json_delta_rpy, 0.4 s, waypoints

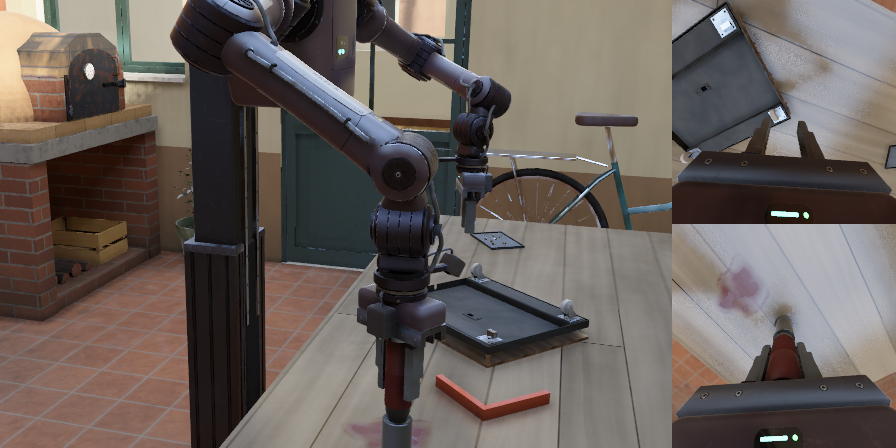R 358 -530 907, 0 0 -100, 85 -53 0, 35. L 353 239 920, 0 0 -100, -26 97 0, 38. Base. Camera 531 -1446 1367, -26 93 -26, 96 28 1

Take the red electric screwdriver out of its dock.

{"right": {"position": {"x": -1.0, "y": 0.2, "z": 23.0}, "rotation": {"roll": 0.2, "pitch": 0.2, "yaw": 0.0}, "grip": 0.00}, "left": {"position": {"x": -0.2, "y": 0.1, "z": 0.0}}, "base": {"forward": 0.0, "left": 0.1, "turn_left": 0.0}}
